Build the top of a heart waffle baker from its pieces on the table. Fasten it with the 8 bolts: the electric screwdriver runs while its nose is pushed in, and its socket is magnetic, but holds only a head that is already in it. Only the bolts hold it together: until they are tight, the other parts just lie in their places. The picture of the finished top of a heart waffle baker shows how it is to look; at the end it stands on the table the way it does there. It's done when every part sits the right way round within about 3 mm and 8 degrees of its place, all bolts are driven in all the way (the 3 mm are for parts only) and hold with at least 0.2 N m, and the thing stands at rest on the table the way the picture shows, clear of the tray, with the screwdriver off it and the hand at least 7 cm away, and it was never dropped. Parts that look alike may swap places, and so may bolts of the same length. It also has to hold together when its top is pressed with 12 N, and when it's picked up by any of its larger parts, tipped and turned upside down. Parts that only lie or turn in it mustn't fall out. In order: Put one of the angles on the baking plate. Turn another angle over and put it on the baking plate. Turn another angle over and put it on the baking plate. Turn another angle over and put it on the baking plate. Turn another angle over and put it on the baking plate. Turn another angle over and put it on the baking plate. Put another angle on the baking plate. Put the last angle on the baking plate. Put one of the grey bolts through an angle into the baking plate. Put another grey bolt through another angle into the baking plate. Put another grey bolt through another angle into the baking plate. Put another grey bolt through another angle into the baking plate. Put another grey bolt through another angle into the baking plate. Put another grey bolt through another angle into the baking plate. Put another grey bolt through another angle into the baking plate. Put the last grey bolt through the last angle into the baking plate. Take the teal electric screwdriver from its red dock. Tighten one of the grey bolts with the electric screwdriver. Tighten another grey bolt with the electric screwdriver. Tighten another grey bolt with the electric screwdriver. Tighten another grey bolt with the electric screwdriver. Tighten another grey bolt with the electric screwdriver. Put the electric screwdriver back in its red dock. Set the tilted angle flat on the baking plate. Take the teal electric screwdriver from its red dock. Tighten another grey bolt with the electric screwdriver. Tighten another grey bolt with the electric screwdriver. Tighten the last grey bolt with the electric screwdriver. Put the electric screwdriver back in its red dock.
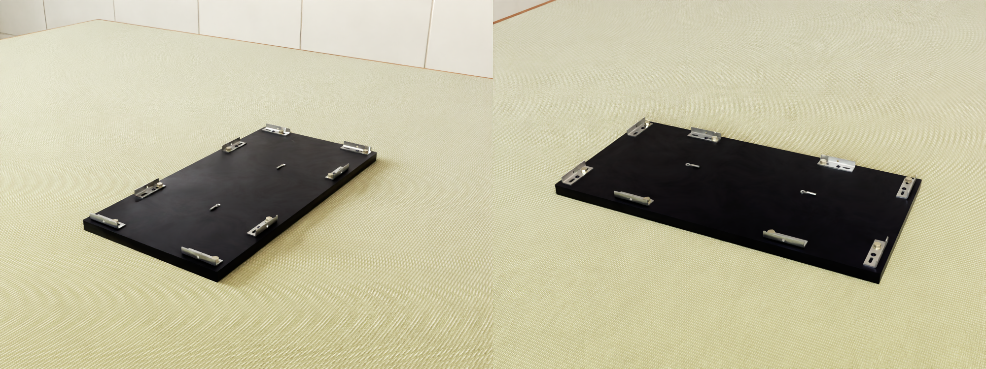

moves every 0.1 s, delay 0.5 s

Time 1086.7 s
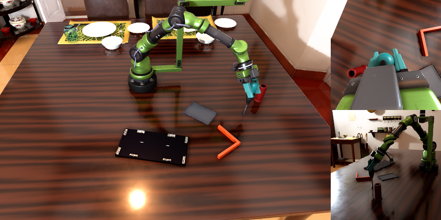C544 R604678461536579450418501442040e513602505

R499500500
hold
R499500500501500501500
R499501501503500502500e499503492
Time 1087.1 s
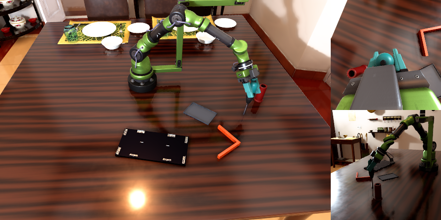C544 R604678461536579450418500442040e514602507

R499502502506500504500
R498503503508500506500
R497502504510500507500
R496502504511500508500
R497501504510500507500
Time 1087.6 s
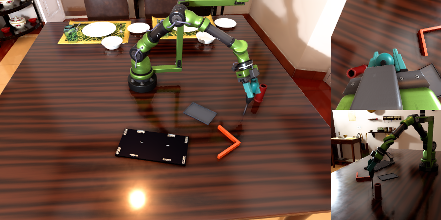C544 R604678461535579450418500442040e513602507

R498501504509500506500
R499501502506500504500
R499501501503500502500
R499500501
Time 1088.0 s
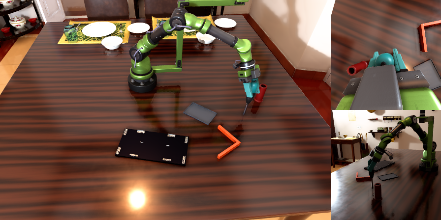C544 R603678462529587459418500442040e514605502

hold
hold
hold
hold
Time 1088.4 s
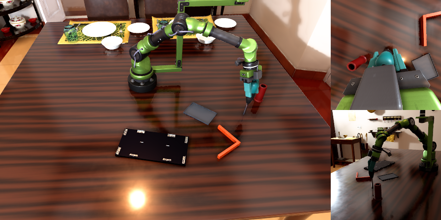C544 R602679463521593471418500442040e516609499

R500500500500500500490
hold
hold
hold
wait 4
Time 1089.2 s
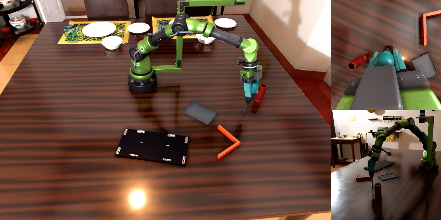C544 R602679464520594472418500442040e516609498

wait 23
R500498500
R500495500
R500487500
R501477500
R497475497499501500500
R490479492
R479485485500502500500
R469492479500504500500e476485491
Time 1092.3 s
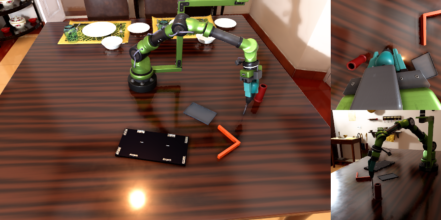C544 R602678464520594472418500442040e516609498

R463497473500504500500
R459499471500504500500
R456499470500505500500
R456499470500505500500
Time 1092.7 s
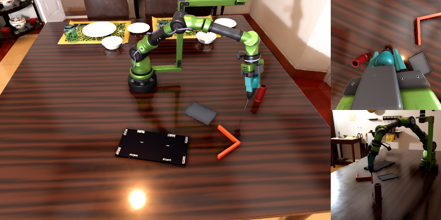C544 R600670463519594471418499443040e514606499

R456499471500505500500
R456499471500504501500
R456498471500504501500
R456498471500505500500
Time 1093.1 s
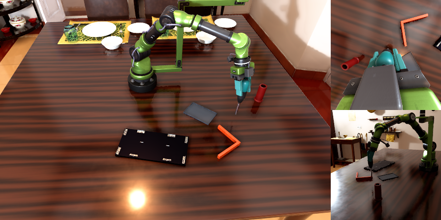C544 R584667451518594470415500448040e502599496

R457499470500505500500
R457499469500505500500
R457500469499505500500
R457500470499504501500
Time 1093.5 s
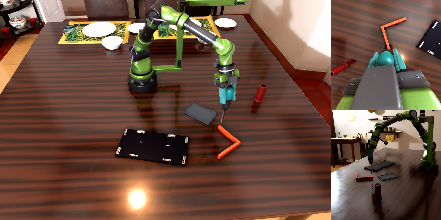C544 R564667438516594469411500454040e491594495

R457500471500504501500
R457499471500505500500
R457499470499505500500
R457499469499505500500
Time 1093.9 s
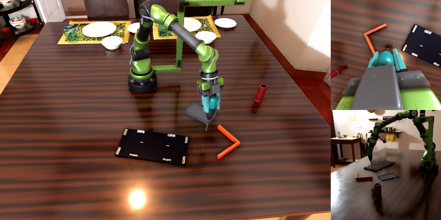C544 R545667424514594468408500461040e482592494

R458499470500504500500
R459499472500504500500
R464499476500504500500
R472500482500503500500
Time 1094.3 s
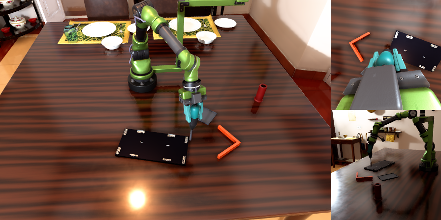C544 R525668411511594467406499467040e476592491

R483501489499502500500
R492503495
R498503499
R500501500
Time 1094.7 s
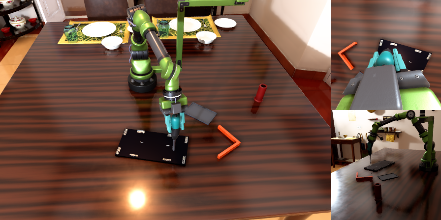C544 R506668398509594466404500474040e471594486

hold
hold
hold
hold
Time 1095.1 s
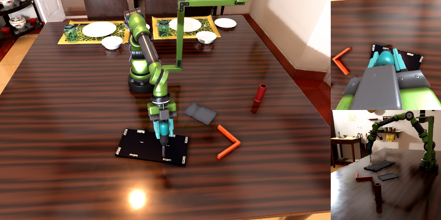C544 R498669392508593465403499477040e468596483

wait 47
R501499500
R502500500501500501500
R505502500501500504500
R509504499501500508500
R512505499501500510500
R514507499502500511500
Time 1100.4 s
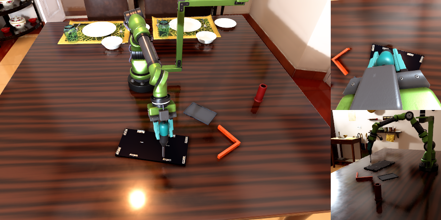C544 R498669392508593465403499477040e468596483

R514509499502500511500
R513509499501500510500
R510506499501500508500
R506503500
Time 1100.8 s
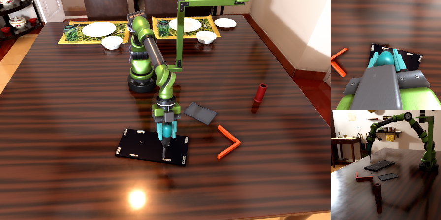C544 R501671392500594467403492477040e472598481

R502501500500500502500
hold
hold
hold
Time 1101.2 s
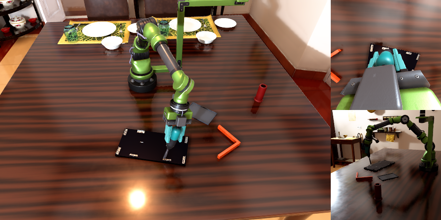C544 R506674391486594469405478476040e481603477

hold
hold
hold
hold
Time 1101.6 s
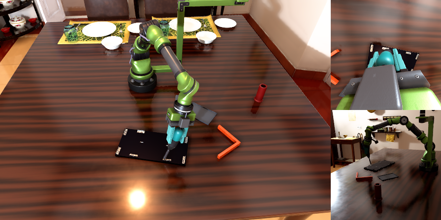C544 R508675391482594470406474476040e484605476

hold
hold
hold
hold
R500500500
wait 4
R500500500
hold
hold
hold
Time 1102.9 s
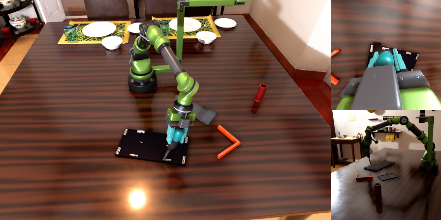C544 R508676391482594470406474476040e484605476

R500500500
hold
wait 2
R499500501
R498500501
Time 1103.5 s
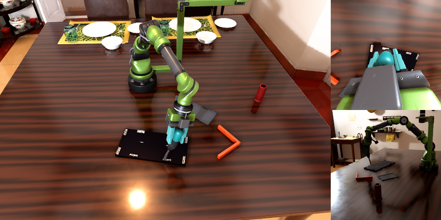C544 R508676391482594470406474476040e484605476

R498500501
R498500500
hold
hold
